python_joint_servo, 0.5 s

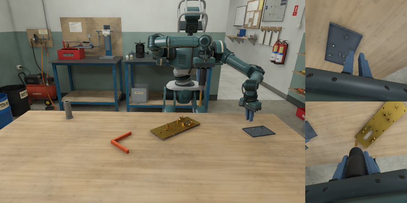R joints 109 10 -95 75 -71 93 -118, 488 1 1050, 0 1 -100, 5 -100 -1, 37. L joints 66 37 -68 74 -116 100 -35, 535 283 830, -7 17 -98, -93 -38 1, 13. Torso joints 358. Base. Camera 1585 -283 1347, -93 1 -37, 0 100 0
right.servo_j([1.904, 0.174, -1.654, 1.308, -1.248, 1.630, -2.062])
right.gripper.move(0.037)
left.servo_j([1.150, 0.642, -1.186, 1.299, -2.024, 1.750, -0.607])
left.gripper.move(0.013)
torso.move(0.358)
base.move(0.000, 0.000, 0.000)

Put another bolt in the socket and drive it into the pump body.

right.servo_j([1.906, 0.173, -1.653, 1.307, -1.247, 1.632, -2.062])
right.gripper.move(0.027)
left.servo_j([1.154, 0.594, -1.269, 1.124, -2.106, 1.764, -0.622])
left.gripper.move(0.008)
